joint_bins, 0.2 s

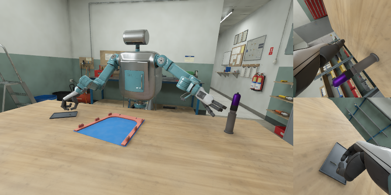R joints 48 9 -31 78 -9 -93 74, 626 -213 32, 7 5 -100, 64 -77 1, 0, tips 18 37 106, 19 57 108, 7 43 74. L joints 16 60 -4 98 -6 -96 5, 396 674 153, -52 75 -41, -84 -52 11, 0, tips 64 -95 80, 23 -81 105, 5 -84 111. Torso joints 249. Base. Camera 1187 598 353, -89 -40 -24, -42 91 4

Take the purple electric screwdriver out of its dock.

128 128 128 128 128 128 128 0 128 128 128 128 128 128 128 128 128 143 123 117 103 106 126 139 0 128 128 128 128 128 128 128 128 128 128 128 128 128
